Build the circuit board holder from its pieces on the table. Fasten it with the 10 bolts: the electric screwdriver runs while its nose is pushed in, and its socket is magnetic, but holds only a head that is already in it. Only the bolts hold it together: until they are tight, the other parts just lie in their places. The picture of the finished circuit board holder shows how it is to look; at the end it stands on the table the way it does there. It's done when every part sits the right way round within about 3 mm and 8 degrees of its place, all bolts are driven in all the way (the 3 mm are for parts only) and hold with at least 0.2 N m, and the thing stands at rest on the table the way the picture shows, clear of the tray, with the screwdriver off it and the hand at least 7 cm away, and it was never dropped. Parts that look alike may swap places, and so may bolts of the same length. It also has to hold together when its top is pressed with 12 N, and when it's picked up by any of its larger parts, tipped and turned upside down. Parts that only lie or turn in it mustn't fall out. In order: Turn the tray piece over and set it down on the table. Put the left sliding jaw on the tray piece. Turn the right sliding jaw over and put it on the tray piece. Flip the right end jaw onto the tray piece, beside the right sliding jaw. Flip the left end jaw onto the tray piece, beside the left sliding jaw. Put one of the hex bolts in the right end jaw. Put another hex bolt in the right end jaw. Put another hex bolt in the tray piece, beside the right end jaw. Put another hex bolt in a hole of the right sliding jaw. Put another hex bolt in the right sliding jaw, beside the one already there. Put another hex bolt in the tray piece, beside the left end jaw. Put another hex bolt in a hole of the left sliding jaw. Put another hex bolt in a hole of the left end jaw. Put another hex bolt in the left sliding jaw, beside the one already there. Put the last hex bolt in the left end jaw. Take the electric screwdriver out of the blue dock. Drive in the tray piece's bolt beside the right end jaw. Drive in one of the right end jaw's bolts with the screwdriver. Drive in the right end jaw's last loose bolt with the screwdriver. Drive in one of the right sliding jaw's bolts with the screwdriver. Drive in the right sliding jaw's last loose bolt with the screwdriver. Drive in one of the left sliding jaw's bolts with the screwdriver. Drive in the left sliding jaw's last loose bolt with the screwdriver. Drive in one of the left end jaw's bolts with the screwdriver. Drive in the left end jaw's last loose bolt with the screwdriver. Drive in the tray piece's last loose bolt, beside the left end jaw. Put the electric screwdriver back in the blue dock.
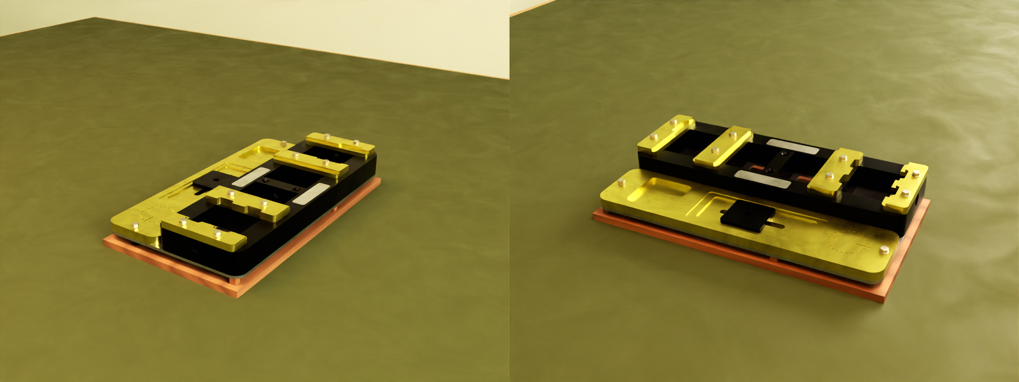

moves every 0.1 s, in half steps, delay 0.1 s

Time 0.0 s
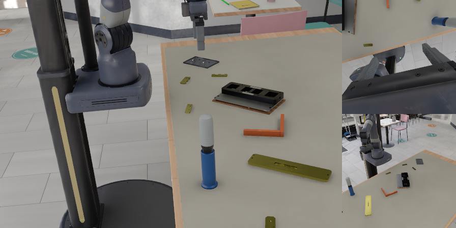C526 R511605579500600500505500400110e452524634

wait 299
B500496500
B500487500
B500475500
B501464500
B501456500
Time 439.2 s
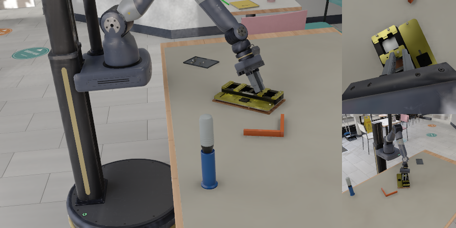C526 R569678647533586462427498432013e504557680

hold
hold
hold
hold
hold
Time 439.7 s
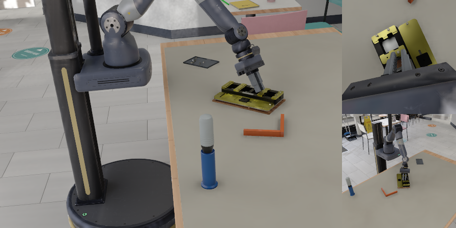C526 R570678647533586462427499432013e504557680

hold
hold
hold
hold
hold
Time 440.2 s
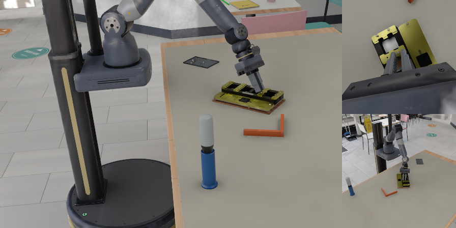C526 R570678647533586462427499432013e504557680

hold
hold
hold
hold
hold
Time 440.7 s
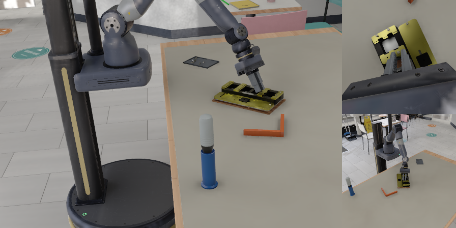C526 R570678647533586462427498432013e504557680

hold
hold
hold
hold
hold
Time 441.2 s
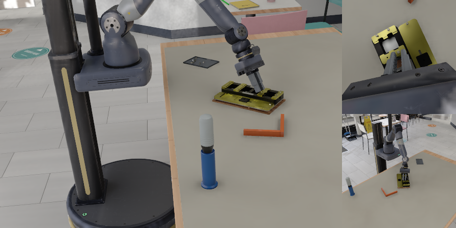C526 R570678647533586462427498432013e504557680

hold
hold
hold
hold
hold
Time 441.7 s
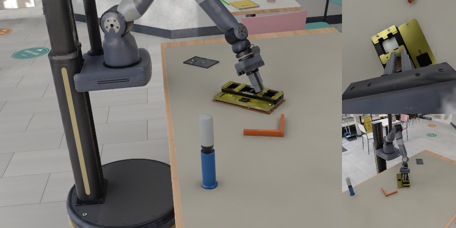C526 R570678647533586462427498432013e504557680

hold
hold
hold
hold
hold
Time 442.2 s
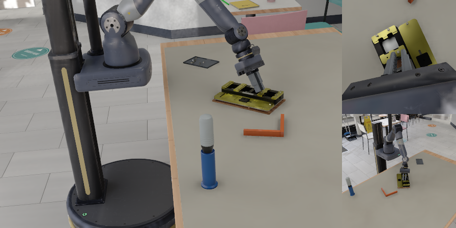C526 R570678647533586462427498432013e504557680

hold
hold
hold
hold
hold
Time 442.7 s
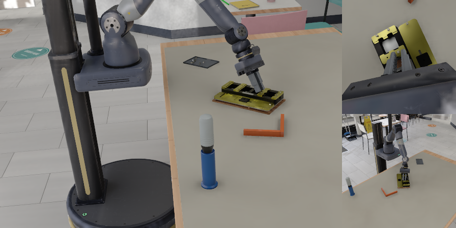C526 R570678647533586462427498432013e504557680

hold
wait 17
R497494501
R497484501
R495474509503500504504
R488468523505498507500
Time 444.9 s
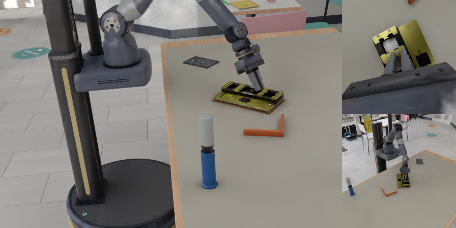C526 R569675648532587463427498432013e503555681

R476468546510496512500
R464476569512494520500
R459484584517492524500
R454492589518492525500
R453494591518492525500
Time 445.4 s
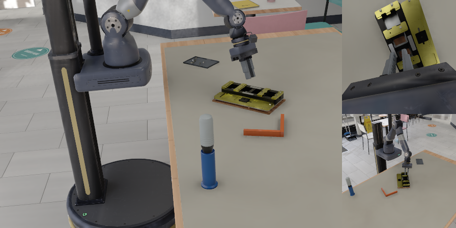C526 R560670667518595475432494427017e497547688

R453496591518492527500
R453498591518492527500
R452500592520492526500
R452500592520492526500
R455500592518492527500
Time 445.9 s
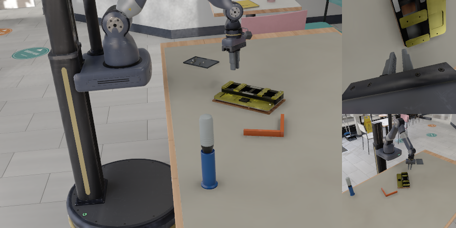C526 R547669692495600492440491421017e496545696

R455502592518490527500
R455506592518492525500
R454508589518492525500
R455508592519492528500
R457508588518492525500
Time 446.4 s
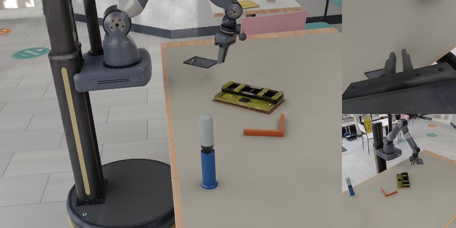C526 R535671717471595507449490415017e499549705

R454508589518492525500
R454508589518492527500
R457510588518492527500
R456510590518492525500
R454510589518494525500
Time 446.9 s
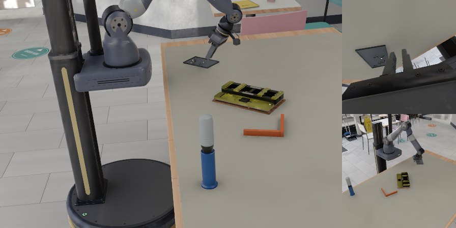C526 R523673742448583518458493409017e504557716

R454514589518494525500
R455518587518492525500
R460520578517492524500
R464524569514494521500
R474526550511496514500
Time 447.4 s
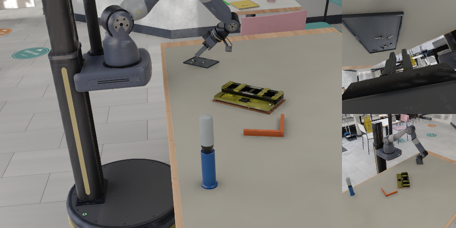C526 R512679764429566525466498406017e508571729

R484526526507498508500
R492520512
R496514503
R498508499
R499504497
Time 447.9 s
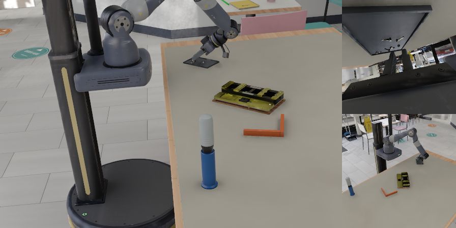C526 R510684769426562526467500406017e510577732

hold
hold
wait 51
R498498499500500500493
R496500498
R493504496
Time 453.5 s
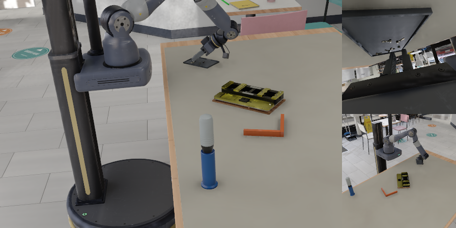C526 R510684769426563526466500406010e510577732

R491506495
R490504497
R492504498
R496506498
R496506498
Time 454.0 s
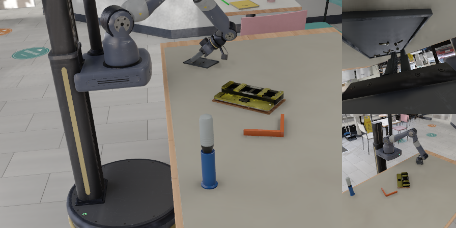C526 R508686768426563526466500406010e510578733

R498504499
R499504497
R499504497
hold
hold
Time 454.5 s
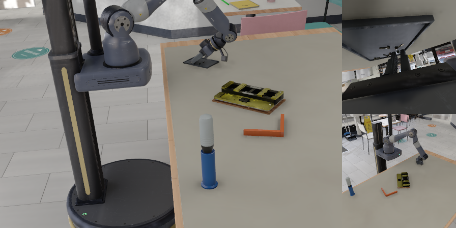C526 R508687768426562526466500406010e510579733

R498500499500500500490
hold
hold
hold
hold
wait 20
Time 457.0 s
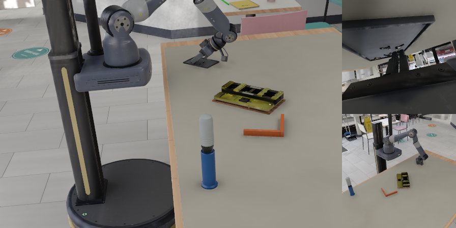C526 R508687768426562526466500406006e511579733

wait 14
R499496497
R499488497
R503476490499500497500
R510466476496502494500
R523462456493504487500
R537464432488506480500
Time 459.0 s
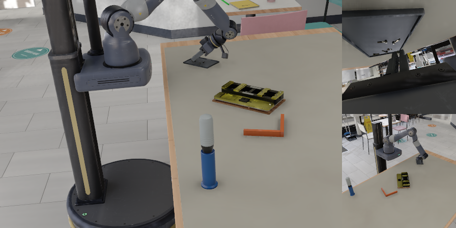C526 R510682765429565526465499406006e509571729

R545470417483508476500
R547476414482508475500
R548480410482508473500
R550482411482510473500
R549484413482510473500
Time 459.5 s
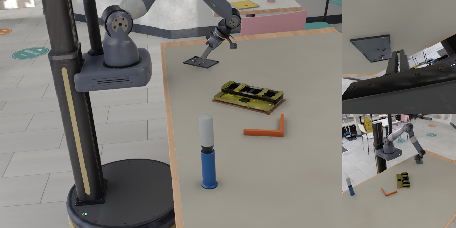C526 R523675742448583520457495410006e504557715

R549486413482508473500
R549486408481508472500
R550488411481508472500
R550490411481510472500
R551492409482510473500
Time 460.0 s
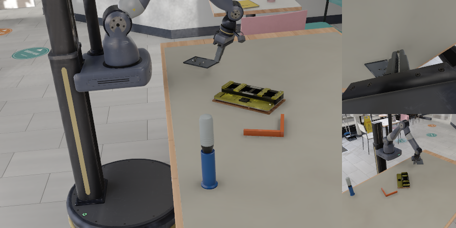C526 R537671718473596508447492415006e499549704

R548492410482508473500
R548492410481508472500
R548492412481508472500
R549492413482510473500
R550494411482510473500
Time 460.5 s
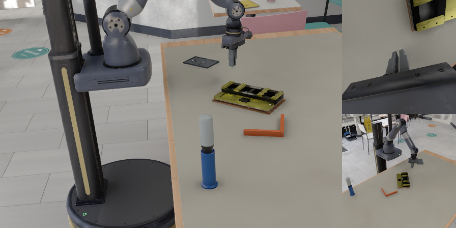C526 R551669694498600494439494421006e497547696

R550498411481510472500
R550500411481510472500
R550500411482508473500
R550502411482508473500
R546506416482508473500
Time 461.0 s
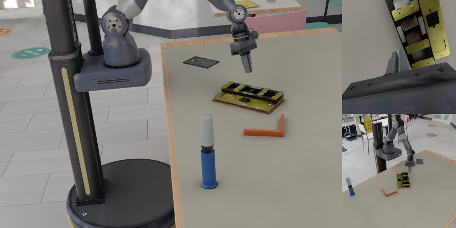C526 R565669669521595477431498428006e499549688

R538510430485508477500
R529516448489506483500
R521518464490504488500
R511520479495502493500
R505516491
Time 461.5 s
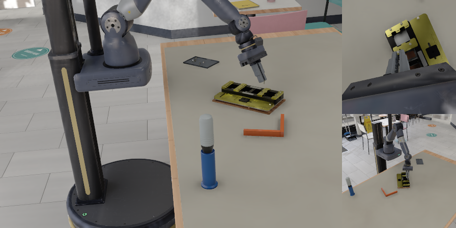C526 R574673654535587465427502432006e503555683

R499514497
R498508499
hold
hold
hold
